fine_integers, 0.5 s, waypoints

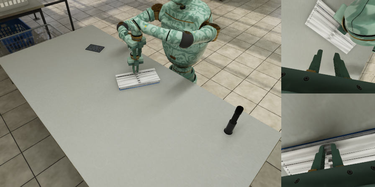R 498 -80 48, 0 0 -100, -89 46 0, 17. L 557 10 253, 0 0 -100, -100 6 0, 30. Base. Camera 1272 824 965, -48 -53 -70, -73 68 -1
49778,-7955,4788,-16291,26837,-13,1684,55663,1008,25268,-21539,22828,-45,2984,0,0,0

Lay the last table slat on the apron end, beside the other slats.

49702,-7951,4390,-16289,26830,-66,0,55660,1000,25262,-21541,22827,-44,2984,3,-6,0
